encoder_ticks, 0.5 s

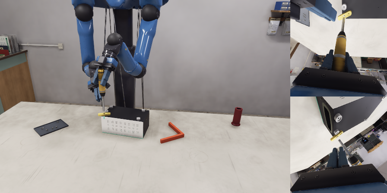R joints -28 -5 117 -6 -54 37, 534 3 167, 80 32 -51, -8 90 43, 8. L joints -20 21 117 0 -98 0, 596 29 276, 60 -22 -77, 34 94 0, 34. Torso joints 657. Base. Camera 1505 341 609, -91 -10 -39, -11 99 1
1732,1993,3378,1979,1436,2470,8,1822,2287,3382,2046,934,2044,34,657,0,0,2048

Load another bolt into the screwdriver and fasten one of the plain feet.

1884,2031,3414,1995,1257,2945,9,1822,2287,3383,2046,932,2044,24,657,0,0,2048
